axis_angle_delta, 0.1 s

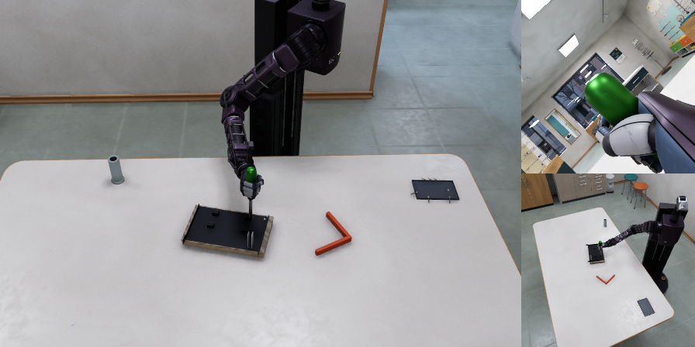R 199 -609 198, 99 -12 7, -12 -98 13, 0, tips 30 54 86, 17 31 58, 5 29 58, -7 26 55, -18 25 53. Base. Camera 819 -1646 1328, -39 64 -66, 85 53 1

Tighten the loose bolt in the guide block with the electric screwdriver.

position: 0.0 -0.1 -0.3; rotation: 0.39 -0.88 -0.28 0.4; thumb: -0.1 0.2 -0.2; index: 0.1 0.9 -1.2; middle: 0.0 1.0 -0.9; ring: -0.1 1.0 -1.0; little: 0.0 0.8 -1.3
base: 0.0 0.0 0.0
